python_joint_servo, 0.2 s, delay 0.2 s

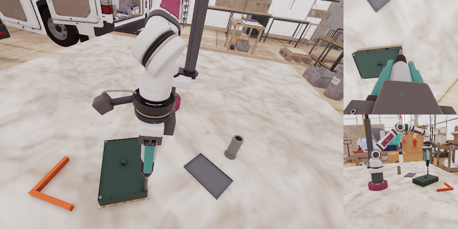R joints -11 41 68 -27 84 -117, 490 84 950, 1 -4 -100, 97 26 0, 34. Camera 697 155 1258, -78 -12 -62, -23 97 10
arm.servo_j([-0.192, 0.721, 1.181, -0.470, 1.463, -2.051])
arm.gripper.move(0.034)

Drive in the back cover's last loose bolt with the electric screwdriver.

arm.servo_j([-0.320, 0.723, 1.201, -0.631, 1.464, -1.868])
arm.gripper.move(0.000)
